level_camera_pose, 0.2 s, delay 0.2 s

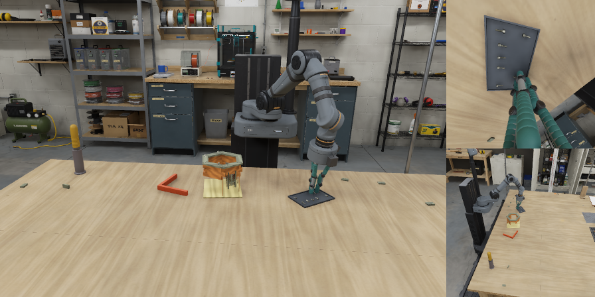R 353 578 1171, -6 98 16, -99 -9 14, 13. Base. Camera 595, 0 33 94, 100 0 0
R588644543494598516401491514013 B500500500

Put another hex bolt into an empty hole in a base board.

R588644543494598516401491514009
